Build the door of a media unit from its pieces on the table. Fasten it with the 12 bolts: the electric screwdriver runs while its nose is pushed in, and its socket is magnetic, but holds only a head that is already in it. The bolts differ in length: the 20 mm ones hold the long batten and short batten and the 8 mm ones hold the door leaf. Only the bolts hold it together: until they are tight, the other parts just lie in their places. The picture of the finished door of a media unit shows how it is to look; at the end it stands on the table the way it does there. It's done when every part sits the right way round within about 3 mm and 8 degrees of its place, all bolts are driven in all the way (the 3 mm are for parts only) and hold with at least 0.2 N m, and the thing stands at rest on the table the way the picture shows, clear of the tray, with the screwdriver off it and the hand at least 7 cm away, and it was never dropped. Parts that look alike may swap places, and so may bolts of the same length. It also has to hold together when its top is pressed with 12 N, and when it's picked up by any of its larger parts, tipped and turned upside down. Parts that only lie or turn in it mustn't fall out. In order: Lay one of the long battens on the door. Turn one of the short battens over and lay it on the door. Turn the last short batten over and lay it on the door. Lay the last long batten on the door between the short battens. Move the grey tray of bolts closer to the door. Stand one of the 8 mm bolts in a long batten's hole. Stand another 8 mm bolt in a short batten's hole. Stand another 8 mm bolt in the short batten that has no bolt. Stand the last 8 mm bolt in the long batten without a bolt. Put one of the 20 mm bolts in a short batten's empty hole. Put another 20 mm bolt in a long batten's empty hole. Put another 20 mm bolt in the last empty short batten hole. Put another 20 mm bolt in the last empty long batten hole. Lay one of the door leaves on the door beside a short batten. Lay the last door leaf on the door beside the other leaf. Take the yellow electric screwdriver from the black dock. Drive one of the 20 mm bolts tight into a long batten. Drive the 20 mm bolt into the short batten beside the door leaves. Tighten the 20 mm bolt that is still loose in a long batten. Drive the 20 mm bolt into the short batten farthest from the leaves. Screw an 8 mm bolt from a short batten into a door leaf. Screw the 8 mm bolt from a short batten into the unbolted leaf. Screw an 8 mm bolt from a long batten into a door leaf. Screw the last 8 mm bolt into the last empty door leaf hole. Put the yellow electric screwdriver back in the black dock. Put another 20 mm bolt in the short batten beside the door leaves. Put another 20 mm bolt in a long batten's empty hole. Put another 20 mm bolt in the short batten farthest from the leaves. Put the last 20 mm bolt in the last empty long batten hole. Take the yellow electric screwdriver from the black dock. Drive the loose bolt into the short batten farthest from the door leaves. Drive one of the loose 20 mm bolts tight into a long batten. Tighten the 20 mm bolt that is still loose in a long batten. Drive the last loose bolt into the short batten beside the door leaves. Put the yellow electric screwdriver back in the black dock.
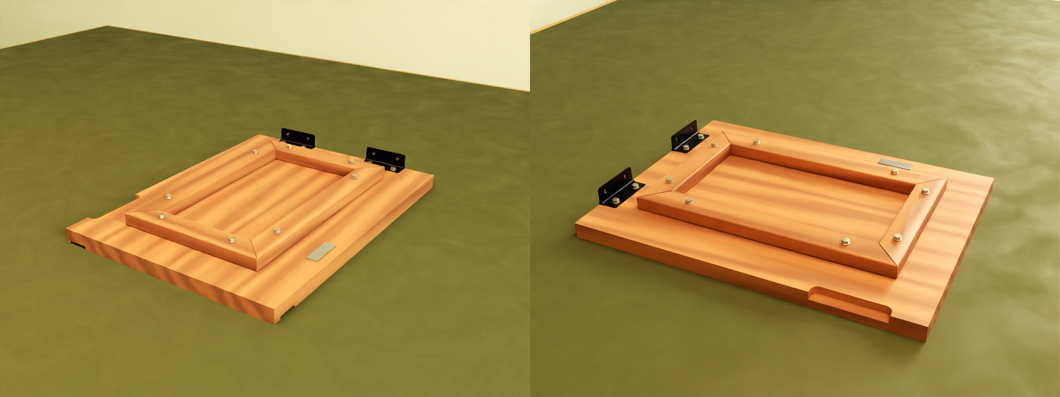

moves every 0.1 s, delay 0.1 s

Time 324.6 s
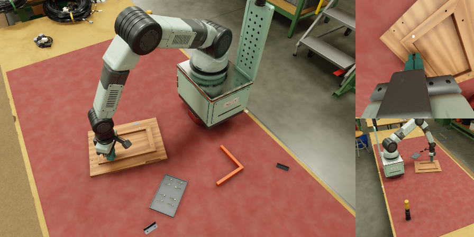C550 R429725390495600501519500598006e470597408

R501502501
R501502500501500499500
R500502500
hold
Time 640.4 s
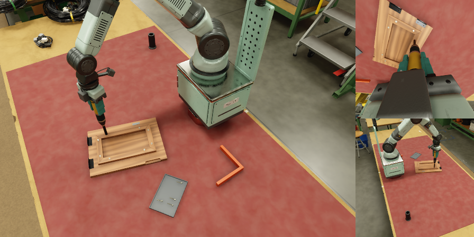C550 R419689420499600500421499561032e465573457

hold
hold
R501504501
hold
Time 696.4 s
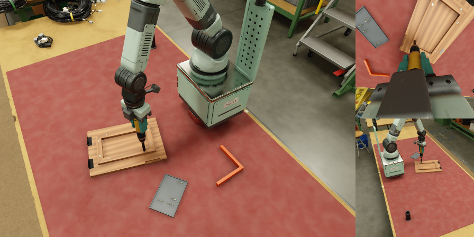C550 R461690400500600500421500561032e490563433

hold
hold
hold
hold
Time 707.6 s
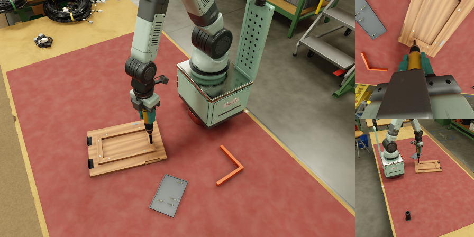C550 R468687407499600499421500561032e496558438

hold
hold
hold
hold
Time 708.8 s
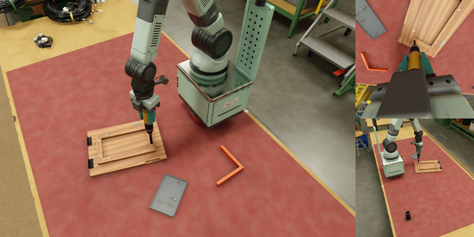C550 R468688407500600500421500561032e495558438

R500502501
R500503501
hold
hold
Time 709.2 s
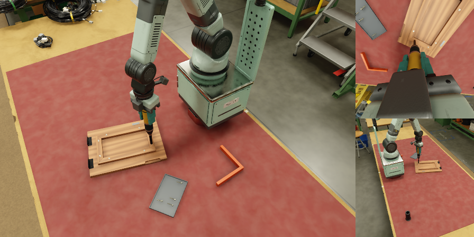C550 R468688407500600499421500561032e495559438

R500502500
R500503500
hold
hold
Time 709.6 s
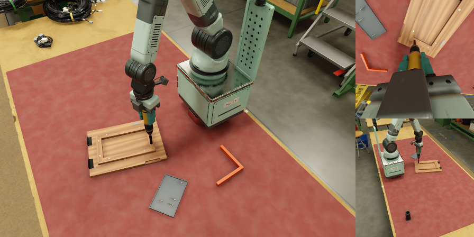C550 R468689407500600500421500561032e495559438

hold
R500503500
hold
hold
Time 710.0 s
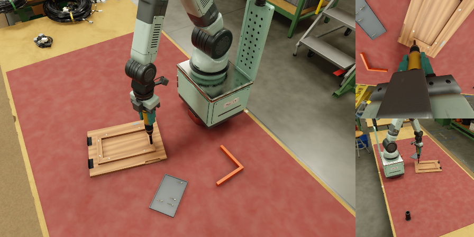C550 R468689407500600500421500561032e494559437

R500503501
hold
hold
hold
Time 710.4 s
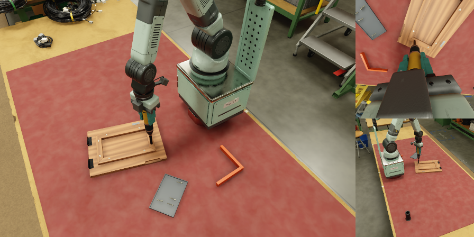C550 R468689407500600499421500561032e494559438

hold
hold
hold
hold
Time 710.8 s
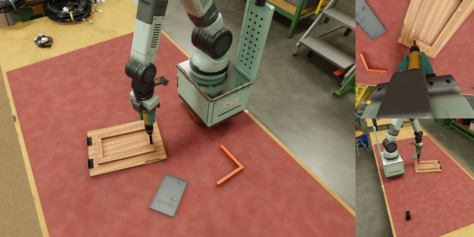C550 R468689407500600499421500561032e494559438

hold
hold
hold
hold
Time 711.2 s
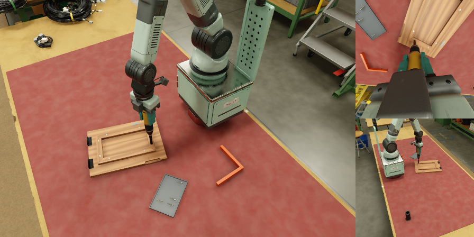C550 R468689407500600499421500561032e494559438

R500503500
hold
hold
hold
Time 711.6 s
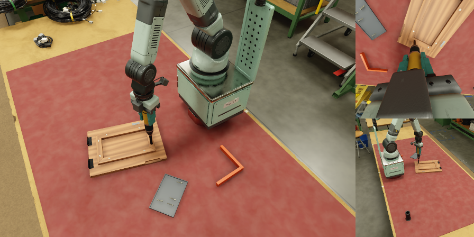C550 R468689407500600499421500561032e494559437

R500503500
hold
hold
hold
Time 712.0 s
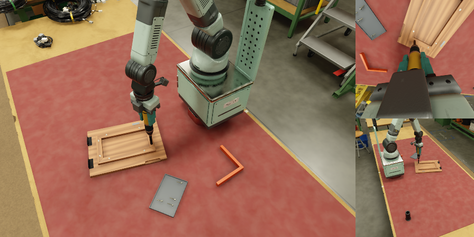C550 R468689407500600500421500561032e494559437

R500503501
hold
hold
hold
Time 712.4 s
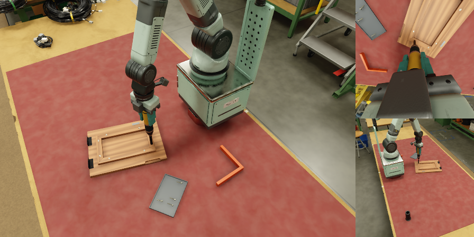C550 R468690407500600499421500561032e494559437

hold
hold
R500503500
hold
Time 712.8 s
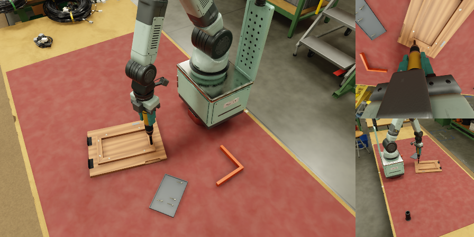C550 R468690407500600499421500561032e494559437

hold
hold
hold
R500503501
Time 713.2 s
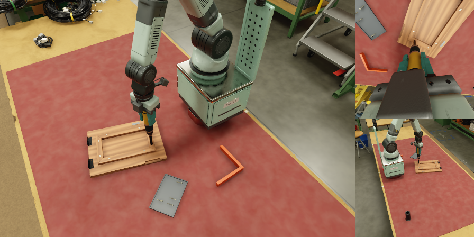C550 R468690407500600500421500561032e494559437

hold
hold
hold
hold
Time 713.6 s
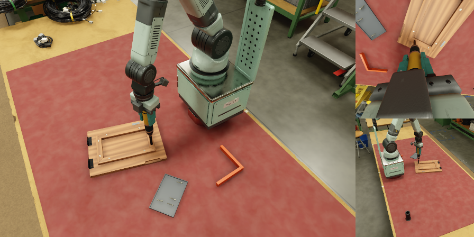C550 R468690407500600499421500561032e494559437

hold
R500503500
hold
hold
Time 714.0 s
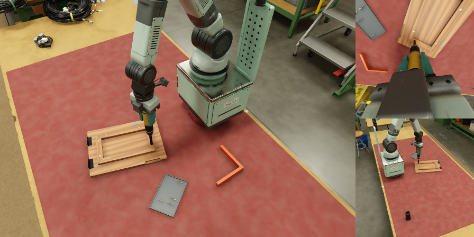C550 R468690407500600499421500561032e494560437

hold
hold
R500503500
hold
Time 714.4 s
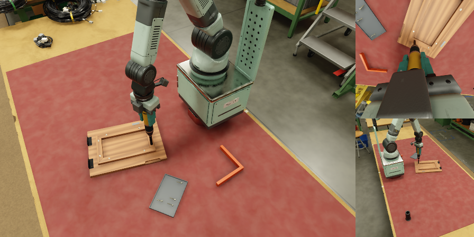C550 R468690407500600499421500561032e494560437

hold
R500503501
hold
hold
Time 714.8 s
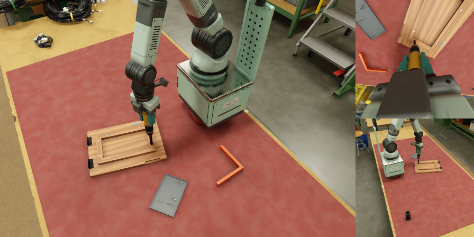C550 R468690407500600500420500560032e493560437

hold
hold
hold
hold
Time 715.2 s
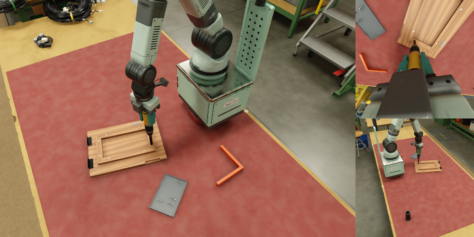C550 R468690407500600500421500561032e493560437

R500503500
hold
hold
hold
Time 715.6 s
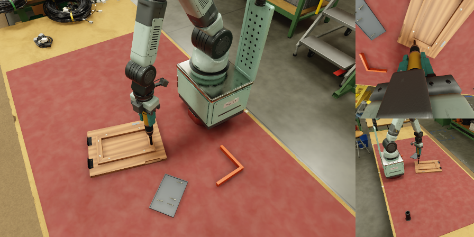C550 R468690407500600500421500561032e493560436

hold
hold
hold
hold
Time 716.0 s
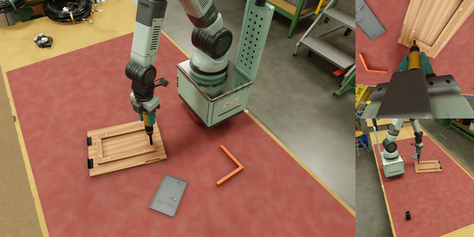C550 R468690407500600500421500561032e493560437

hold
hold
hold
hold
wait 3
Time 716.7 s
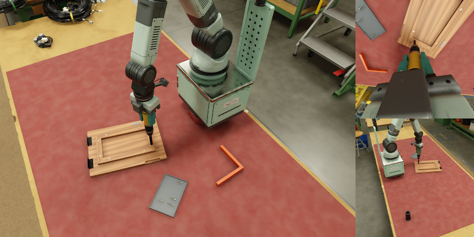C550 R468690407500600500421500561032e493560437

hold
hold
hold
hold
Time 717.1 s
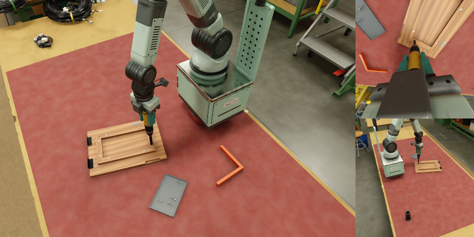C550 R468690407500600500421500561032e493560437

hold
hold
hold
hold
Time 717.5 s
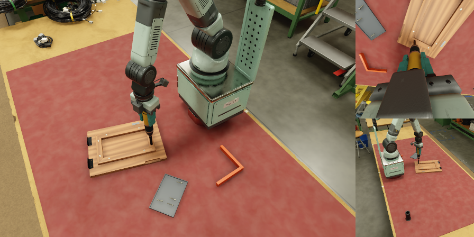C550 R468690407500600500421500561032e493560436

hold
hold
hold
hold
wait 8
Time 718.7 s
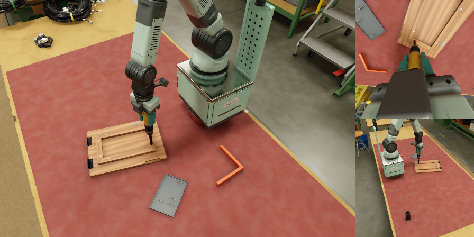C550 R468690407500600500421500561032e493560436

hold
hold
hold
hold
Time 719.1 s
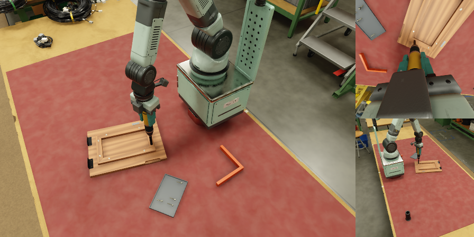C550 R468690407500600500421500561031e493560436

hold
hold
hold
hold
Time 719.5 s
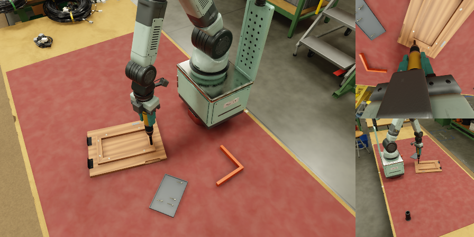C550 R468690407500600500421500561032e493560436

hold
hold
hold
hold
